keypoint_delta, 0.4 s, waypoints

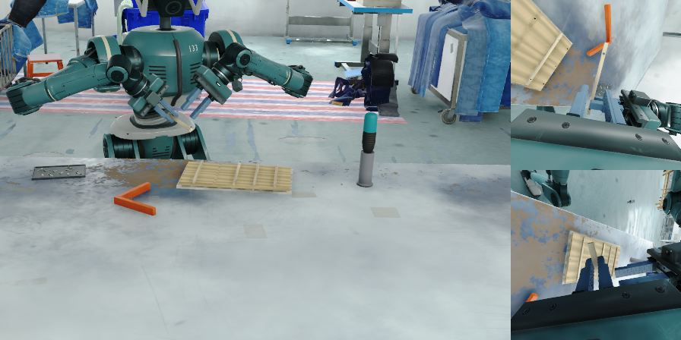R -223 528 1827, 63 71 32, 62 -71 33, 9. L -169 503 1804, -63 70 -33, -63 -71 -32, 28. Base. Camera 705, 1 35 94, 100 -3 0

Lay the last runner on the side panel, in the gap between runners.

R500500500505494503495506497 L481520493508509502493492495 B500500500
